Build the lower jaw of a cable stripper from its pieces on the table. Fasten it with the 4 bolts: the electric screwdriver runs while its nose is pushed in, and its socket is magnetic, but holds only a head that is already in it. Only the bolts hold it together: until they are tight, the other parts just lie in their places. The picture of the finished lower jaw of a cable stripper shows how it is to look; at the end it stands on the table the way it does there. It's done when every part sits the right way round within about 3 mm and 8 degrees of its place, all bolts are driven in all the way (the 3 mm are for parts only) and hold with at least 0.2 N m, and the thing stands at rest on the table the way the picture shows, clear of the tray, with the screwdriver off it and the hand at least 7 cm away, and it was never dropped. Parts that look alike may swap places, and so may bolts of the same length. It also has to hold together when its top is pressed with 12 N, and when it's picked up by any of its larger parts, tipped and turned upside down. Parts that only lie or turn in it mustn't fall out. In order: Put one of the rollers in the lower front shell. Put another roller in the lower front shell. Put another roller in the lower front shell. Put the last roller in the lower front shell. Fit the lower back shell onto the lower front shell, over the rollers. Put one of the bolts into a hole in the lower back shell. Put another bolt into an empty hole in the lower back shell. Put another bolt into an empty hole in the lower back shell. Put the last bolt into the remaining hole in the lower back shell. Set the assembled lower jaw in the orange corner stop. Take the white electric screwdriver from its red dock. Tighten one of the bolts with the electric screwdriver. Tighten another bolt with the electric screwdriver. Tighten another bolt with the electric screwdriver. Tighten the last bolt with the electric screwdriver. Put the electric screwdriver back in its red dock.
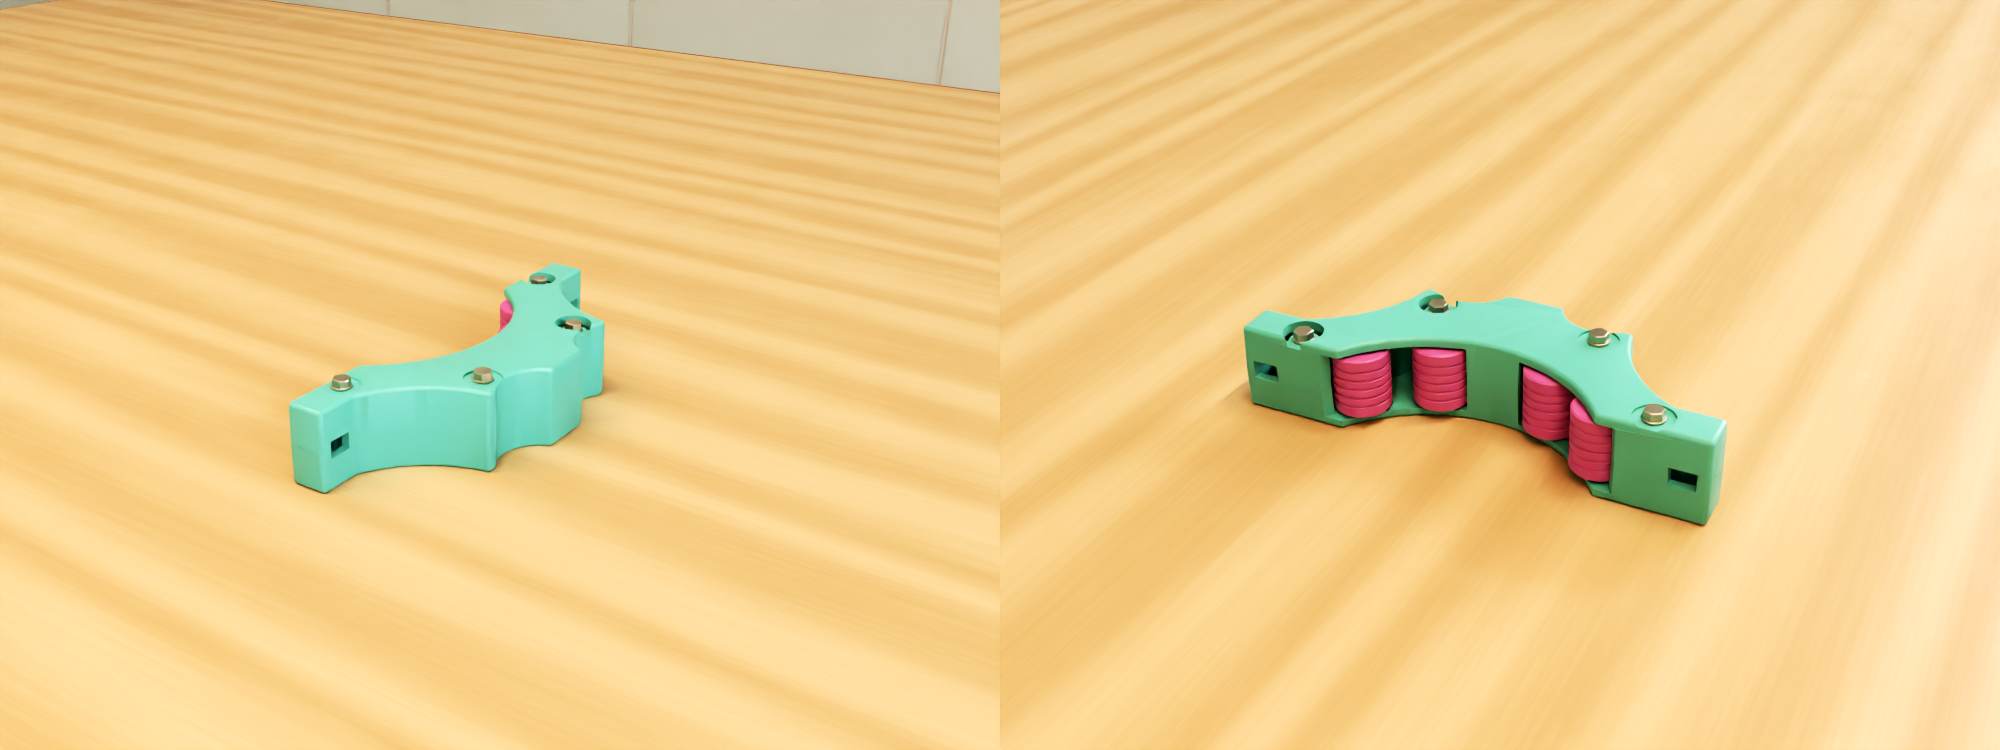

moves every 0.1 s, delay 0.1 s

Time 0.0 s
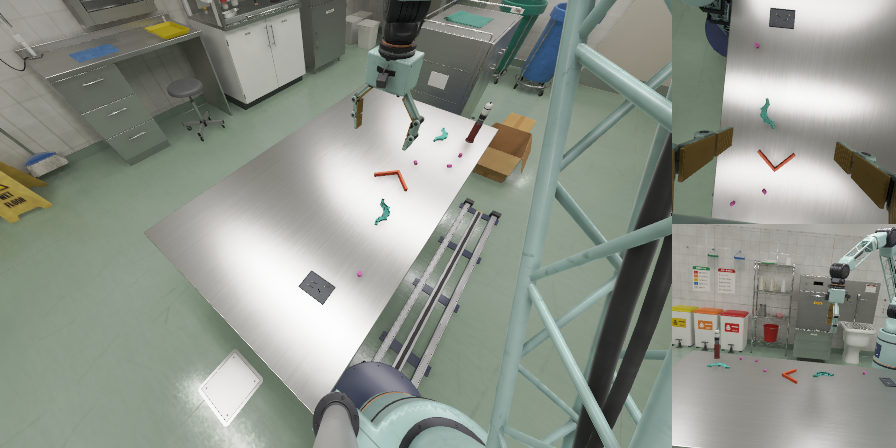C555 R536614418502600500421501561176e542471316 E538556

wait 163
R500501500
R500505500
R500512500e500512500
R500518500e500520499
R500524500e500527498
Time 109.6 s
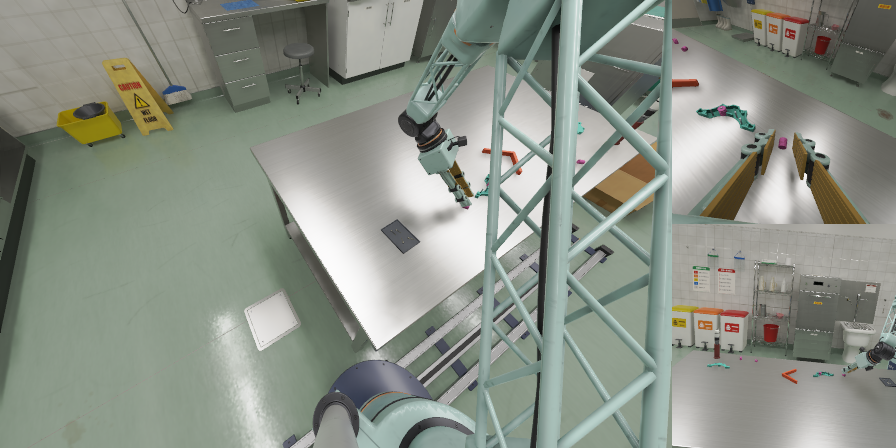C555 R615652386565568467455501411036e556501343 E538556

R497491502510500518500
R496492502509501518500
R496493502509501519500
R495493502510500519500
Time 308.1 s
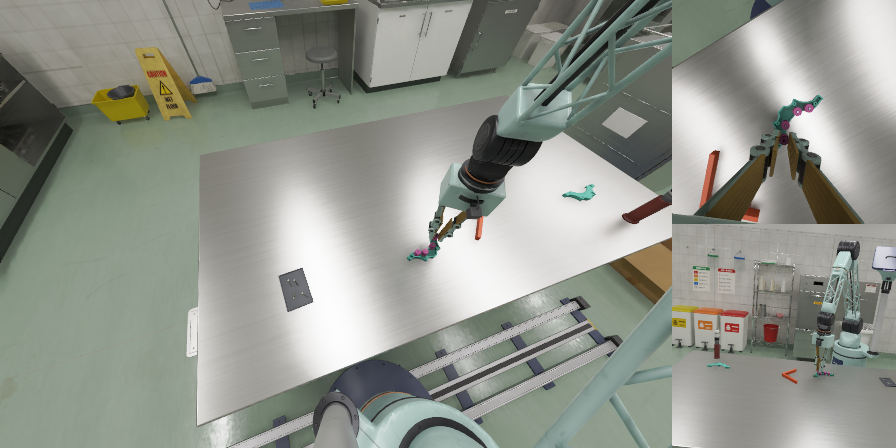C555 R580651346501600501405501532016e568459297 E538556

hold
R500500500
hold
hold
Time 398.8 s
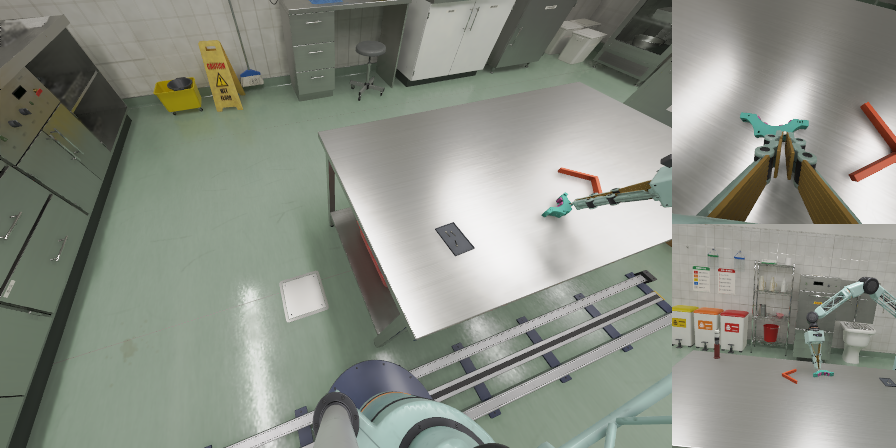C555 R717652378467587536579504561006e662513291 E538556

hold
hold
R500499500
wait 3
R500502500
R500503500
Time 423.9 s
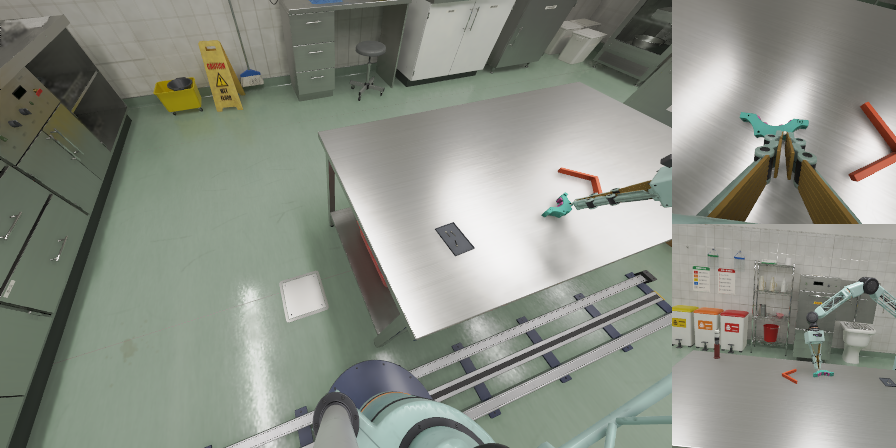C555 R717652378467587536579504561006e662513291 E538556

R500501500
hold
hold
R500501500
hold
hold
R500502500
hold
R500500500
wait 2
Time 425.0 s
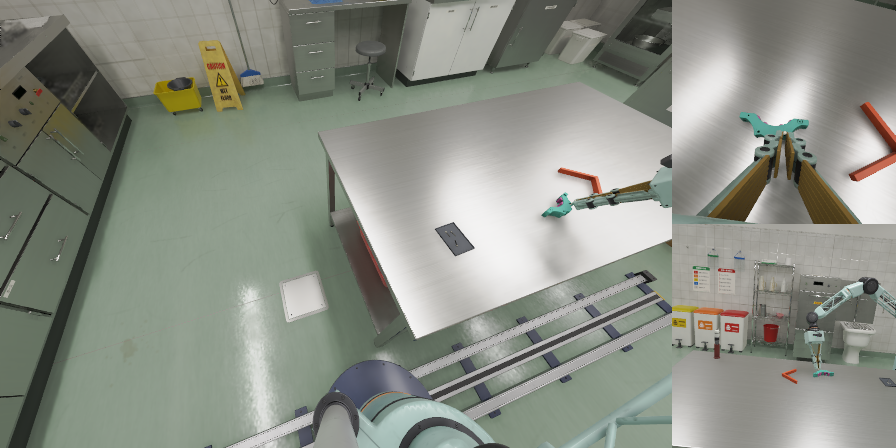C555 R717652378467587536579504561006e663513291 E538556

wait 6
R500499500
hold
R501500499
R501502500
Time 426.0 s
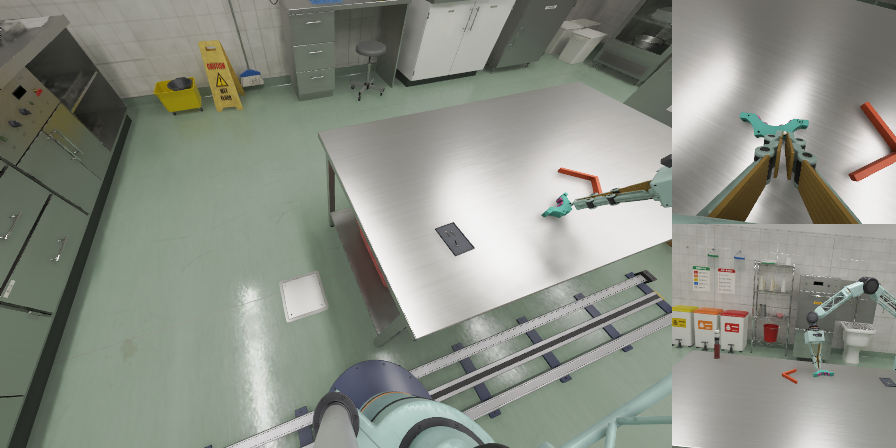C555 R717652378467587536579504561006e662513291 E538556

R500503500
hold
hold
hold
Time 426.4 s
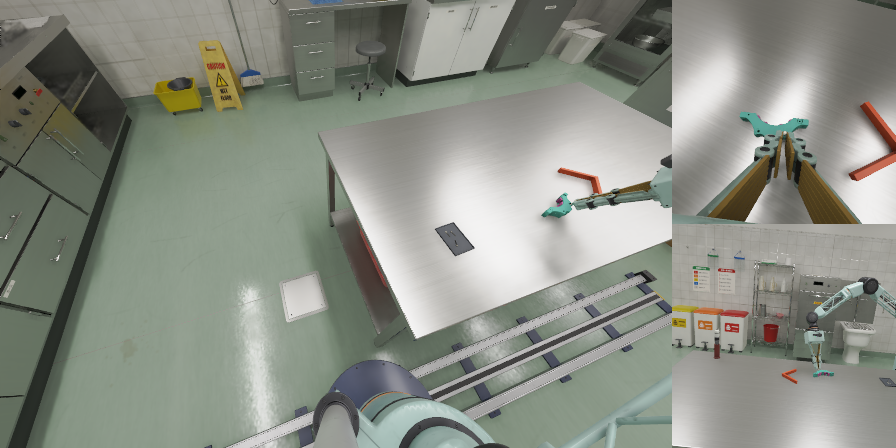C555 R717652378467587536579504561006e663513291 E538556

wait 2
R500501500
R500500500
R500499500
R500499501
R500500501
R500502500
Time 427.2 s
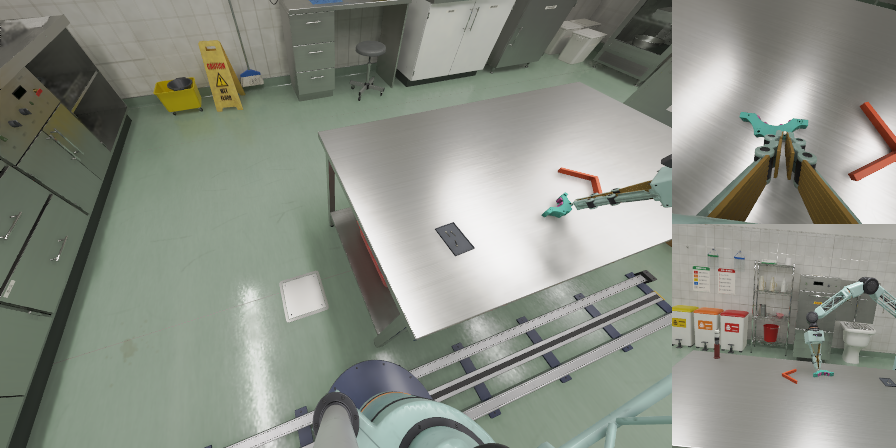C555 R717652378467587536579504561006e663513291 E538556

R500503500
hold
hold
hold
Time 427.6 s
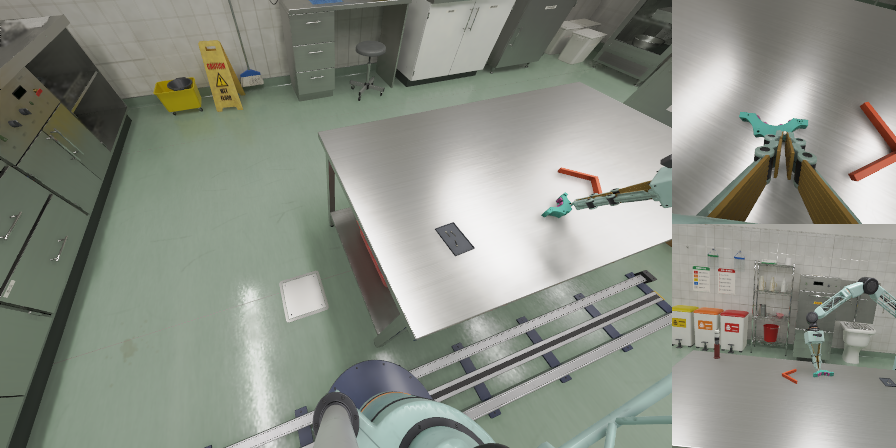C555 R717652378467587536579504561006e663513291 E538556

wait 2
R499501500
R499499500
hold
R500499499
R500501499
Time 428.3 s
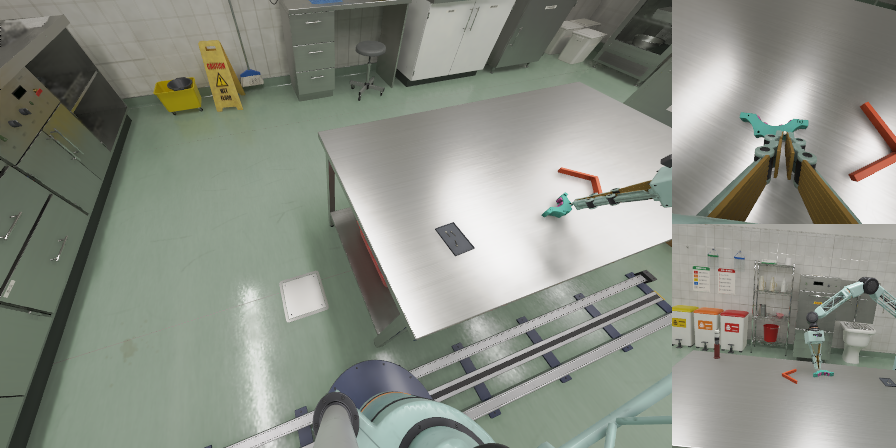C555 R717652378467587536579504561006e662513291 E538556

R500502500
R500503500
hold
hold
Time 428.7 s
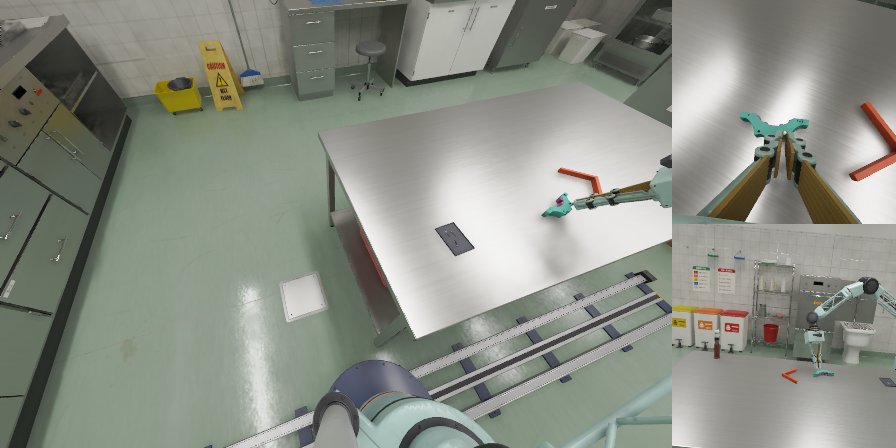C555 R717652378467587536579504561006e663513291 E538556

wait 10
R500501500
R500500500
R500499500
R500499501
R500500501
R500502501
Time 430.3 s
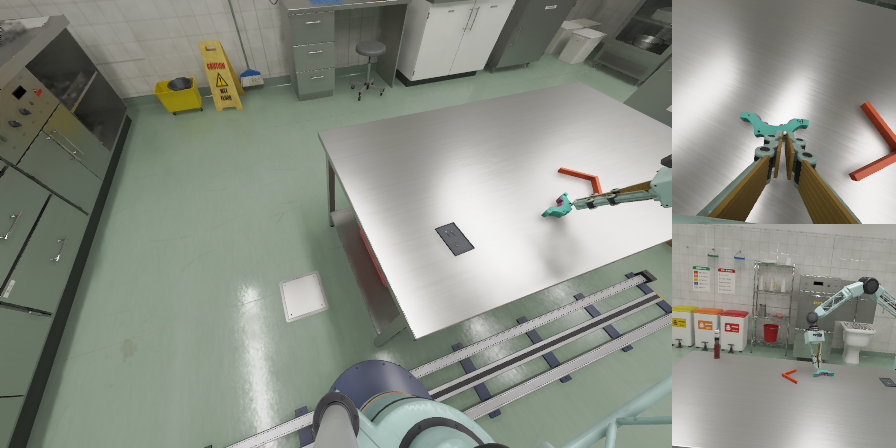C555 R717652378467587536579504561006e662513291 E538556

R500502500
R500502500
hold
hold
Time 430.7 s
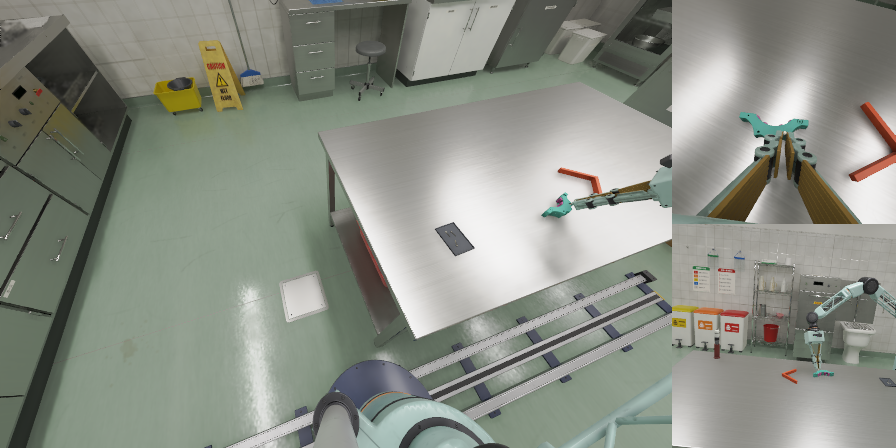C555 R717652378467587536579504561006e663513291 E538556

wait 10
R500500500
R500499500
R499499499
R499500499
R500502500
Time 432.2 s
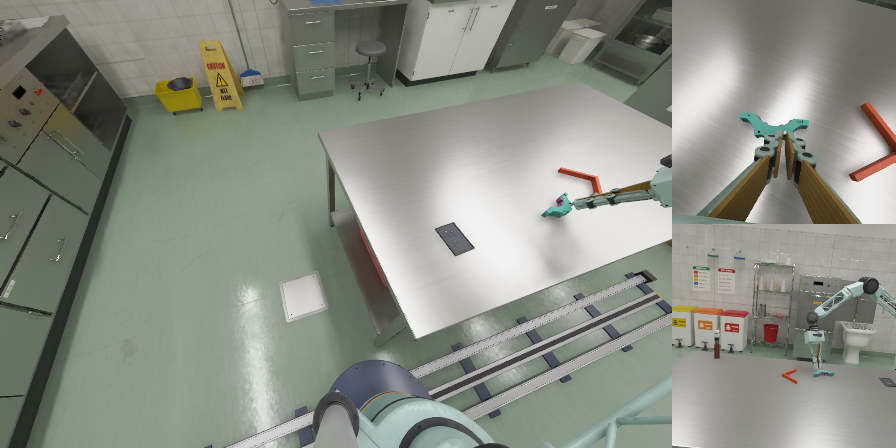C555 R716652378467587536579504561006e662513291 E538556

R500503500
hold
hold
hold
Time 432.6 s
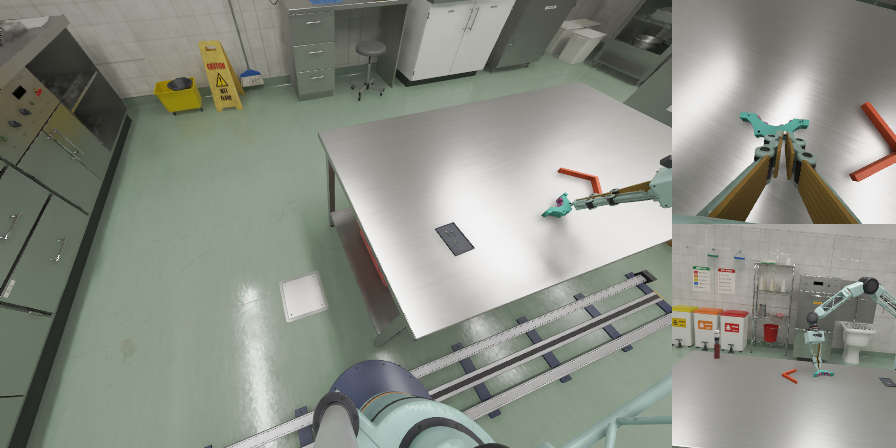C555 R717652378467587536579504561006e663513291 E538556

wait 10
R500500500
R500499500
R500499499
R501500499
R501502499
R500503500
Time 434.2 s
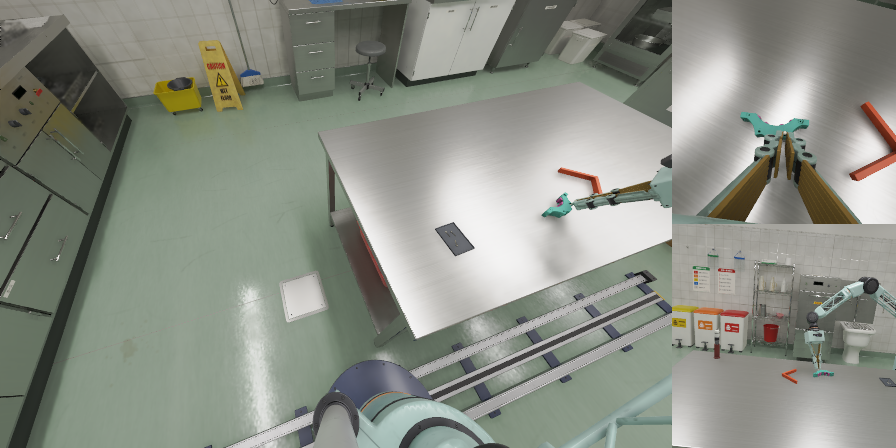C555 R717652378468587536579504561006e662513291 E538556

R500502500
hold
hold
hold
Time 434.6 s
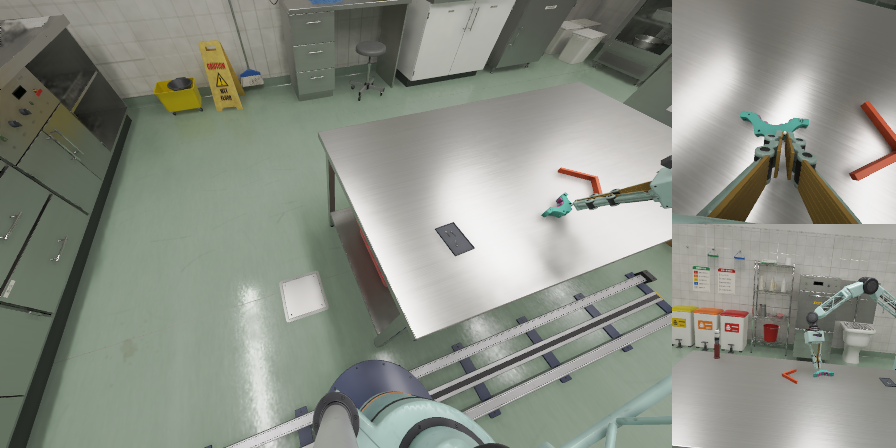C555 R717652378467587536579504561006e663513291 E538556

hold
R500501500
R500500500
R500499500
R501499501
R501500501
R500502501
R500502500
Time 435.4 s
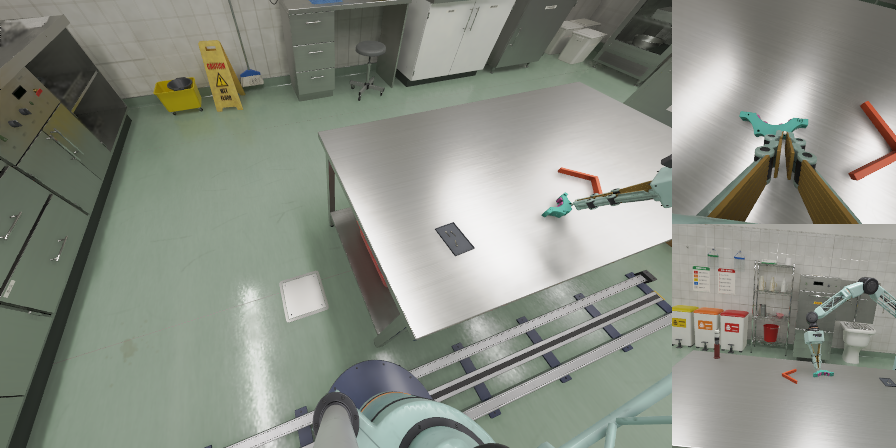C555 R717652378467587536579504561006e663513291 E538556

R500502500
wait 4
R500500500
R500499500
R500499501
hold
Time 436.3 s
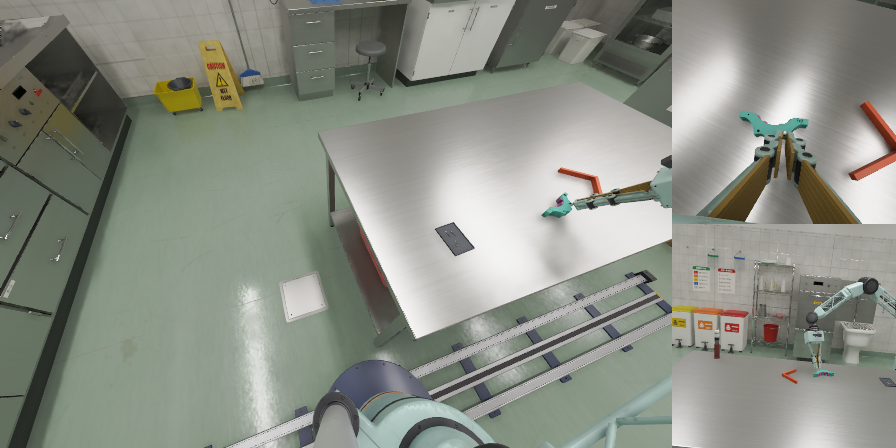C555 R717652378467587536579504561006e663513291 E538556

R500501501
R500502501
hold
R500502500
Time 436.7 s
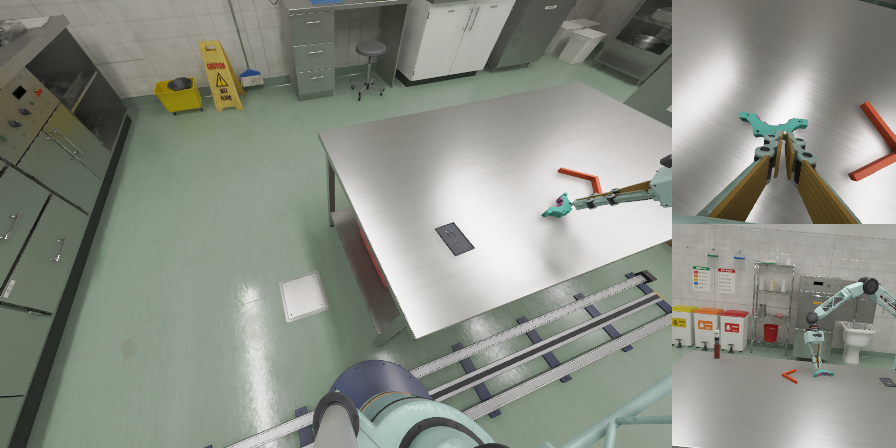C555 R717652378467587536579504561006e663514291 E538556

hold
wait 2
R499501500
R499500500
R499499500
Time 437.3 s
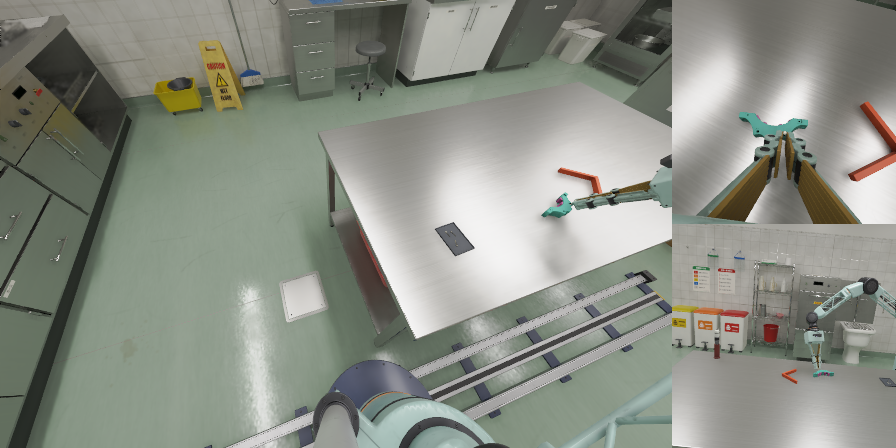C555 R717652378467587536579504561006e663514291 E538556

R499499499
R499500498
R499502498
hold
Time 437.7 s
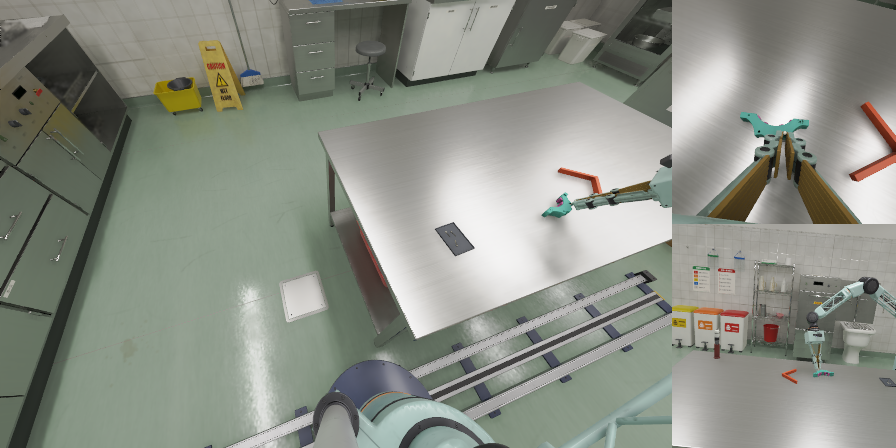C555 R716652378468587536579504561006e662513291 E538556

R499502500
hold
hold
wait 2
R500501500
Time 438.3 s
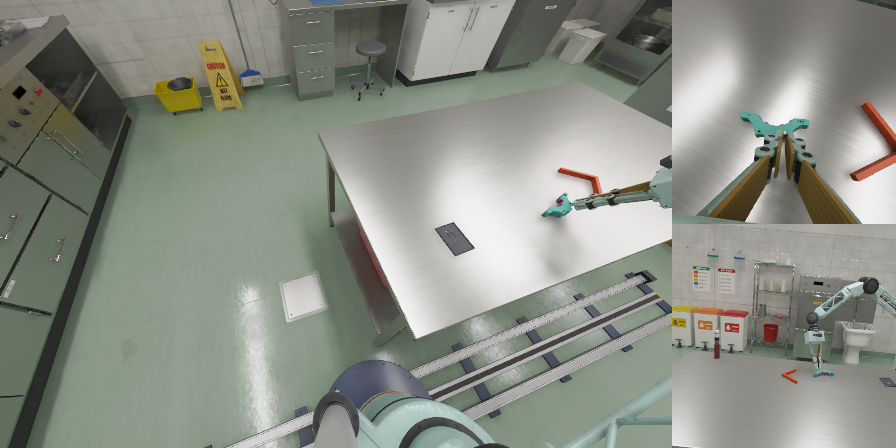C555 R716652378467587536579504561006e662513291 E538556

R500500500
R500499501
R500499502
R500500502
R500502501
R500503500
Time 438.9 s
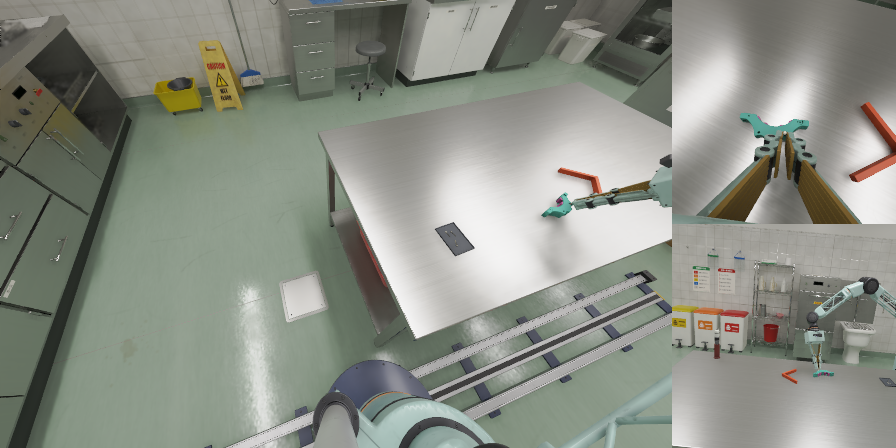C555 R716652378467587536579504561006e662513291 E538556

hold
hold
hold
hold
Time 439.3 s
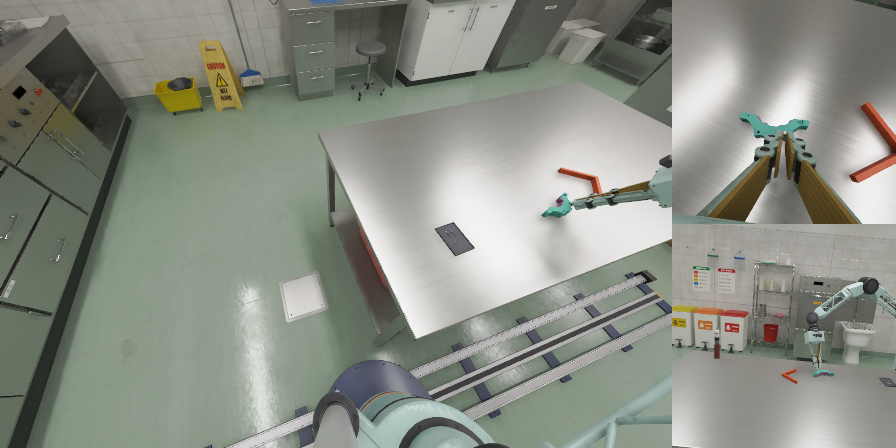C555 R716652378467587536579504561006e663513291 E538556

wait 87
R500500500
R500495499
R502491497
R505490494
R506494492
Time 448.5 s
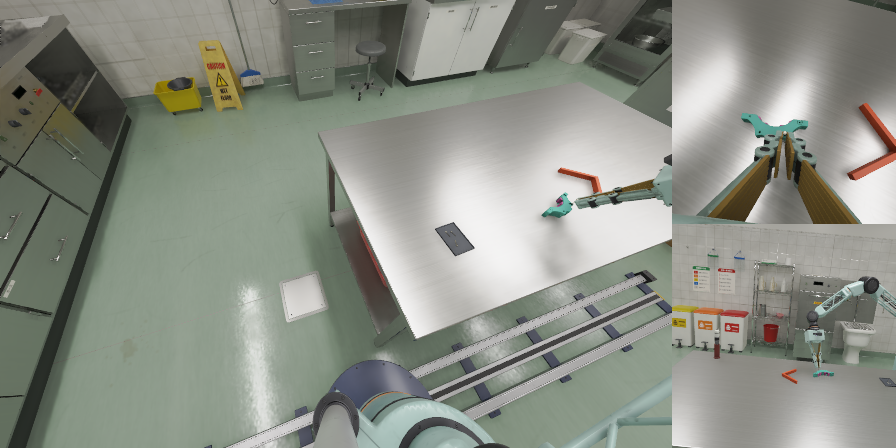C555 R717650378468587536579504561006e662512291 E538556

R506497491
R505499493
R503500497
hold
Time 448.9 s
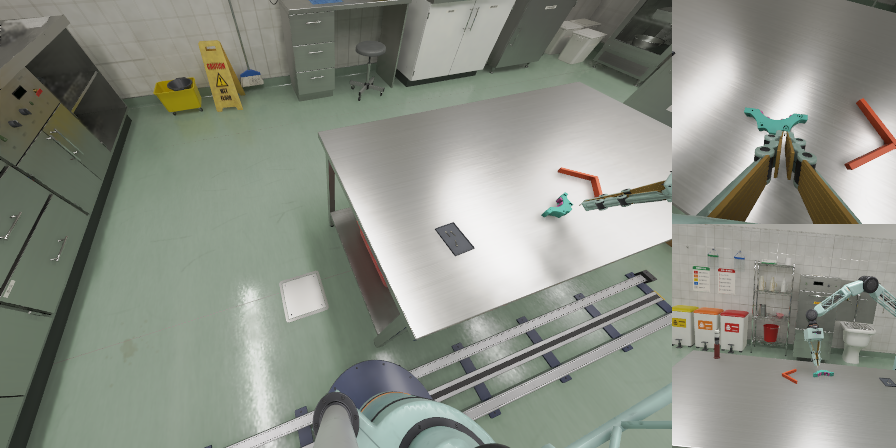C555 R719649374468587536579504561006e663511288 E538556

hold
hold
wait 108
R499498499
R497492498
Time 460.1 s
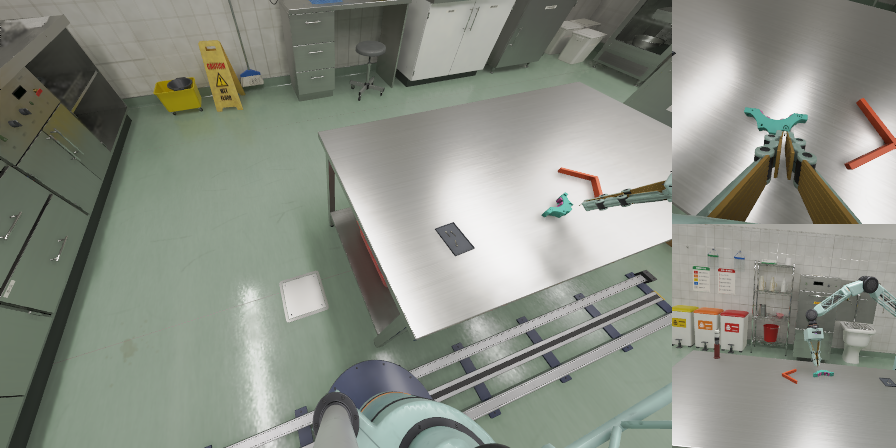C555 R719649374467587536579504561006e663511288 E538556

R492488494
R485489488499500499500
R480495484
R479502484
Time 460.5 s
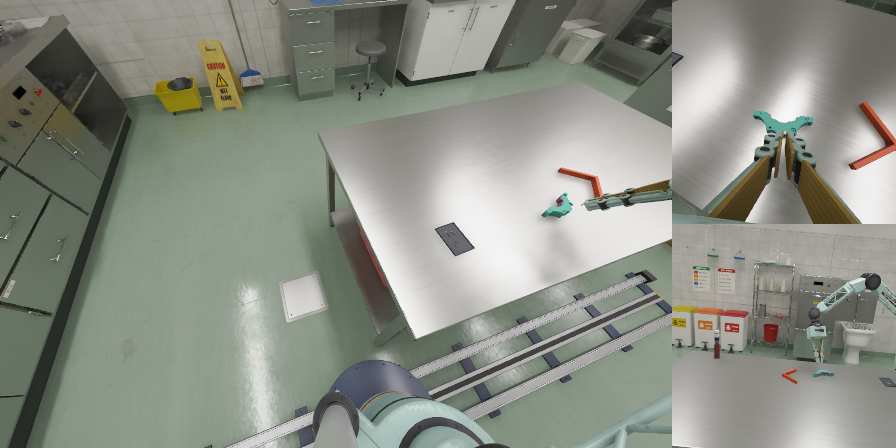C555 R715645371469588536579503561006e660506286 E538556

R484508486
R491510493
R497509498
R499506500
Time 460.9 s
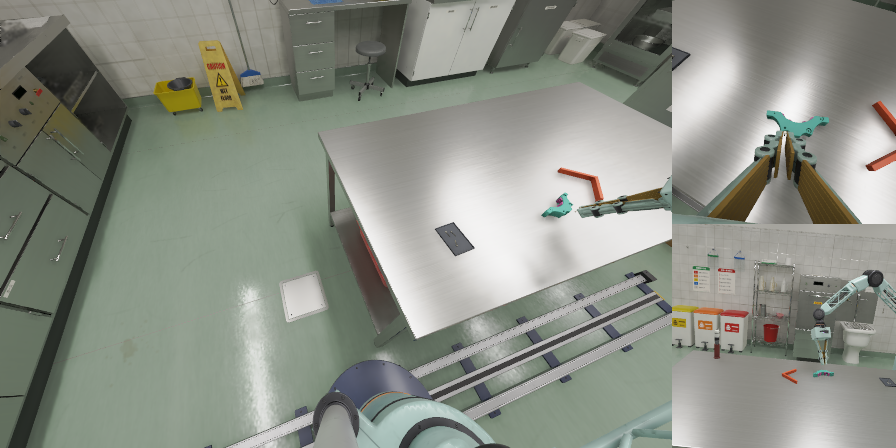C555 R709647366469588536579503561006e657500284 E538556

hold
hold
hold
hold
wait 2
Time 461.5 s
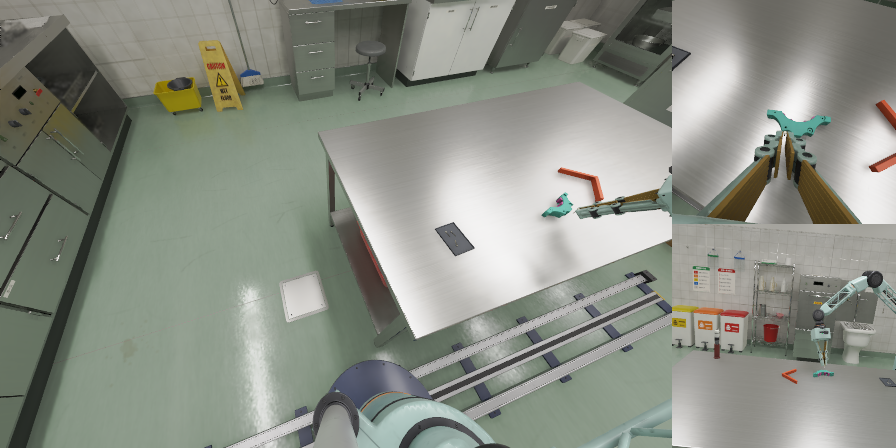C555 R709649366468588535579504561006e658501285 E538556

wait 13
R499501501
R498501503
R497502505
R497502505
R497502504
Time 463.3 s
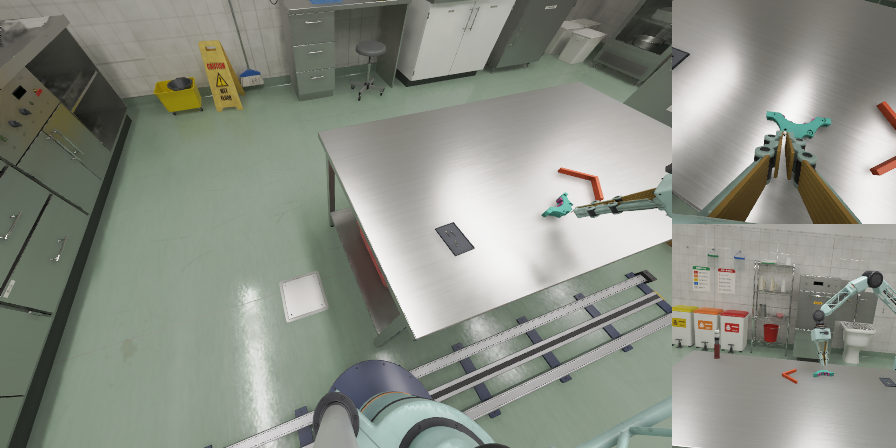C555 R708649367468588535579504561006e657502285 E538556

R497502504
R497502504
R497503504
R498503503
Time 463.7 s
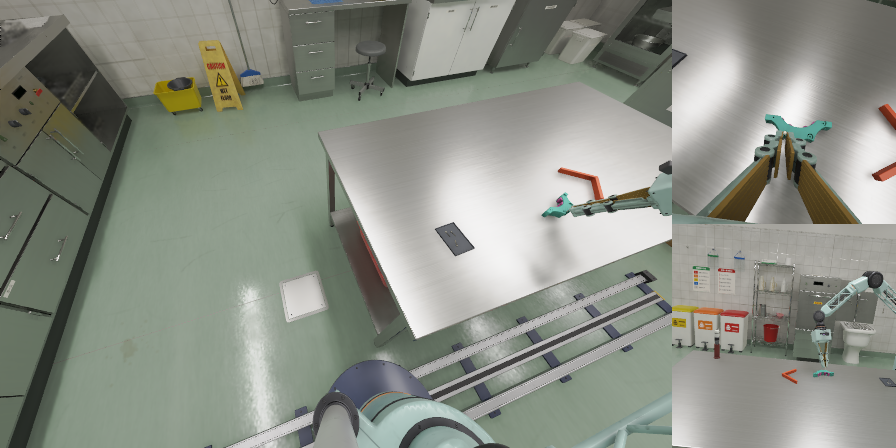C555 R707650369468588535579504561006e657502287 E538556

R499503502
hold
R500501500
hold
